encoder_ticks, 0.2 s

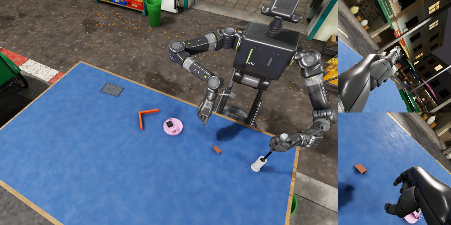R joints 92 47 -93 118 50 -76 77, 493 -156 143, 0 0 -100, 100 -1 0, 32, tips 15 14 124, 15 79 125, 6 43 74, -10 40 66, -21 39 59. L joints 40 39 -25 96 129 -28 21, 564 135 335, -1 -98 22, -99 -2 -12, 0, tips 66 -95 79, 22 -55 90, 5 -51 87, -12 -46 82, -30 -54 80. Torso joints 252. Base. Camera 1133 -59 1065, -52 -27 -81, -45 89 -1
3096,2585,986,3390,2620,1184,2927,32,15,14,124,15,79,125,6,43,74,-10,40,66,-21,39,59,2498,2497,1766,3136,3521,1733,2292,0,66,-95,79,22,-55,90,5,-51,87,-12,-46,82,-30,-54,80,252,0,0,2048

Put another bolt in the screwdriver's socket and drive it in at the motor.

3096,2585,986,3390,2620,1184,2927,32,15,15,124,15,79,125,7,43,74,-10,40,65,-21,39,60,2504,2499,1763,3135,3521,1730,2297,0,65,-95,81,22,-53,86,5,-50,82,-12,-45,78,-30,-53,79,252,0,0,2048
